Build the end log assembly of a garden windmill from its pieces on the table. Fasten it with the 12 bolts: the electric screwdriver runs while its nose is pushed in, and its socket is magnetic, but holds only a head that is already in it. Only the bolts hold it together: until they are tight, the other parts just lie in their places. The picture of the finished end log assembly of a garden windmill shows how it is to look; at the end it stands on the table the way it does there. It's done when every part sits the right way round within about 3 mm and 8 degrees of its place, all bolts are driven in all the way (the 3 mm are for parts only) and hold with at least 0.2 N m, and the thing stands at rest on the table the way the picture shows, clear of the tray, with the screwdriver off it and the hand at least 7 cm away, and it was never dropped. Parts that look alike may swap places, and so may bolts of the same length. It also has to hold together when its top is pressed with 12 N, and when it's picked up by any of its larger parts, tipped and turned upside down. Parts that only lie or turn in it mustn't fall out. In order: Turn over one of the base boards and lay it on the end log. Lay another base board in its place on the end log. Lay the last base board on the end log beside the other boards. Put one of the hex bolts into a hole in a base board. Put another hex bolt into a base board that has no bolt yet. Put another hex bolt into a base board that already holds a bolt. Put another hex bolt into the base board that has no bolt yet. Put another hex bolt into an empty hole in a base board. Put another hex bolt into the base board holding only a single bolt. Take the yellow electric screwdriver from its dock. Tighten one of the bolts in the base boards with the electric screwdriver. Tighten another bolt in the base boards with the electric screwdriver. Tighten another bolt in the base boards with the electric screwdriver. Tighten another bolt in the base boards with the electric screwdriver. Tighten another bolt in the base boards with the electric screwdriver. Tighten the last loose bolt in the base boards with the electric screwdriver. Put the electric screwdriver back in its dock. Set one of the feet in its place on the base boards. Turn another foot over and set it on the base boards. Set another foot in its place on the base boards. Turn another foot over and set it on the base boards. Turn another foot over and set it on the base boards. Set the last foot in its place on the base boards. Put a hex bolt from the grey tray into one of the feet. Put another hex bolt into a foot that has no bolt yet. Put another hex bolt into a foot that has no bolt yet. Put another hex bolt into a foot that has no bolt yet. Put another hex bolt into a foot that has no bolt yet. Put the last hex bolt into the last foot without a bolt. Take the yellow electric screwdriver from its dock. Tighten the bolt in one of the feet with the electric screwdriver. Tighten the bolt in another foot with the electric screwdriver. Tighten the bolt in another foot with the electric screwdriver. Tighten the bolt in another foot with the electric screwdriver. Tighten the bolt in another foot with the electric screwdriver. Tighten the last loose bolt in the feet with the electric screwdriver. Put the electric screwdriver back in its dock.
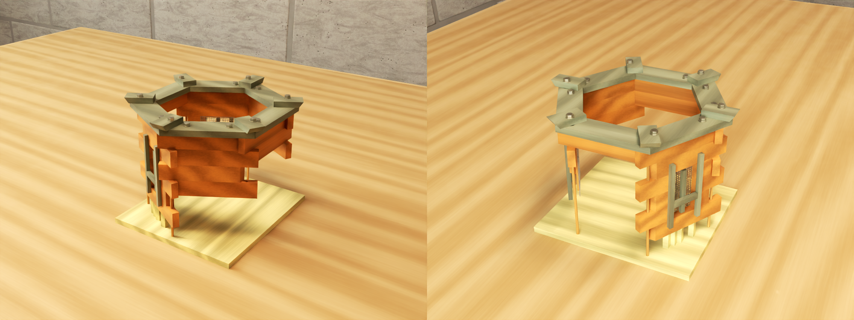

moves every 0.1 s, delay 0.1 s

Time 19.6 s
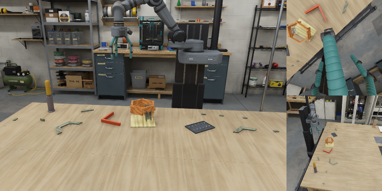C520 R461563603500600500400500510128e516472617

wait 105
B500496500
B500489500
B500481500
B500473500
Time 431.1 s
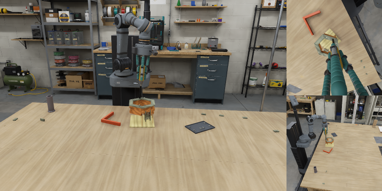C520 R498587569490599493498506600030e466506618

R516504508493500512500
R514504508493500511500
R513505507494499510500
R512505506495499508500
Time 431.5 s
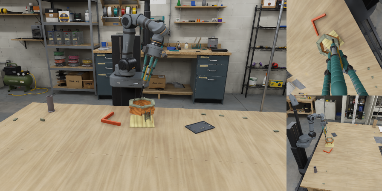C520 R504588572471594483496517599030e478506618

R508502504497500504500
R504498502
R502496502500500500500
R502495502499500502500
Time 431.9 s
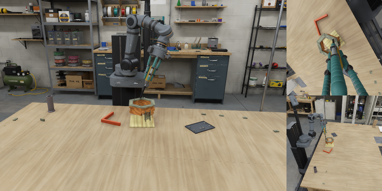C520 R507589574465591479495520598030e484506618

R499491500501500498500
R493485496504500492500
R486483493507500487500
R485485493509500485500
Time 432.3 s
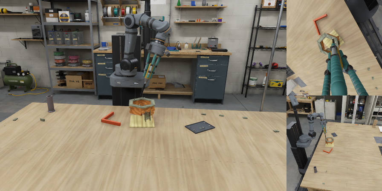C520 R506584573471594483496517599030e481506619

R488489493508500486500
R491492494507500487500
R493495495506500488500
R494497496505500490500
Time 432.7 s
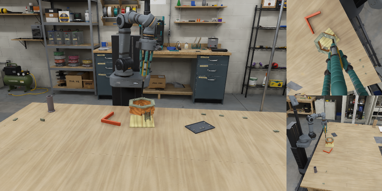C520 R501580570492600494498505600030e469506619

R496499498503500494500
R498502500502500497500
hold
hold
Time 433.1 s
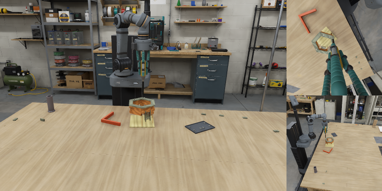C520 R499580570501600499498501600030e465506618

R500499500
hold
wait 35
R500500500500500499500
R501501499
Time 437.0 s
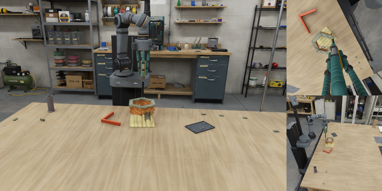C520 R499580569501600499498501600030e465506618

R502503497499501500500
R504504496499501500500
R504505496
R502505496499501499500
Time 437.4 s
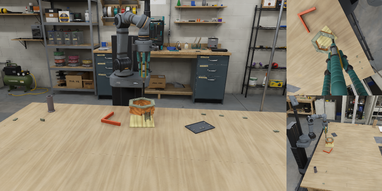C520 R500582568501600498499502600030e465506618

R501504497
R501503499
R501502500
hold
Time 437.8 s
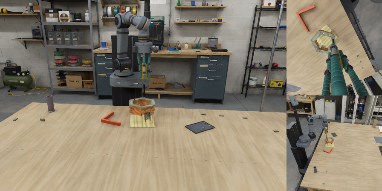C520 R501584567502600497500503600030e466506617

R500500501
hold
hold
R500499500
R500500500
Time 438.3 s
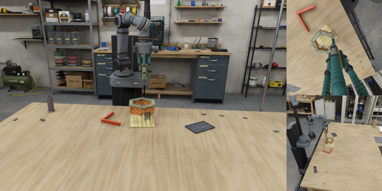C520 R501584567502600497500503600030e466506617

R500502500500500501500
hold
R500501500
hold
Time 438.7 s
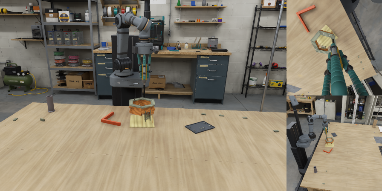C520 R501585567501600497500503600030e466506617

R499501501
R500501501
R500502501500500500500
hold
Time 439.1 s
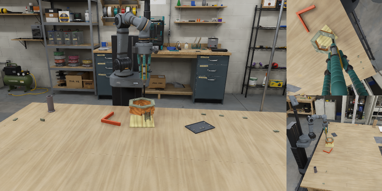C520 R501585567501600497500503600030e466506617

R500501500
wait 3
R500502500
R500503500
R500504500
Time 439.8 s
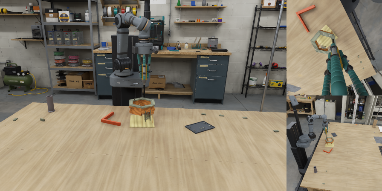C520 R501585567502600497500503600030e466506617

hold
R500503500
R500504499
hold
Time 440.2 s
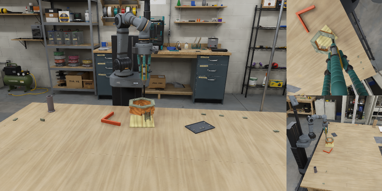C520 R501585568501600497500503600030e466506617

hold
R500504500
hold
R500503499
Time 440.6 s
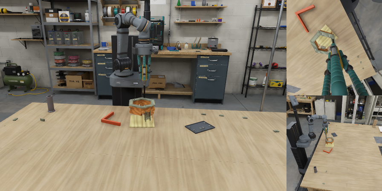C520 R501586568502600497500503600030e466506617

R500504499
hold
hold
R499503499
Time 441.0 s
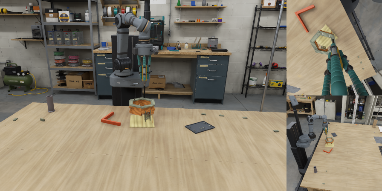C520 R501586568502600497500503600030e466506617

R499504499
hold
hold
hold
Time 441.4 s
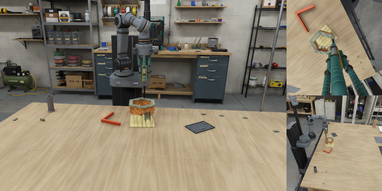C520 R501586568502600497500503600030e466506617

hold
Re510500506
R500504499
R501506500
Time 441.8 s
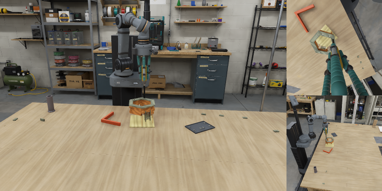C520 R501586567503600498500502600030e467506618

R500506499
R499506499
R499507499
hold
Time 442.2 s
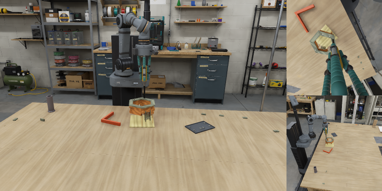C520 R501587568502600497500503600030e469506619

hold
hold
R500508499
hold
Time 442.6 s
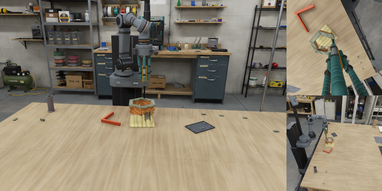C520 R501587568502600497500503600030e468506619

hold
R499507498
hold
R499507499
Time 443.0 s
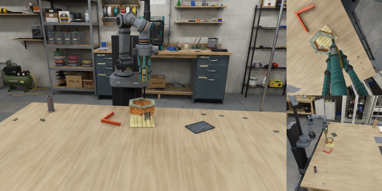C520 R501587568502600497500503600030e469506619

hold
R500507499
hold
hold
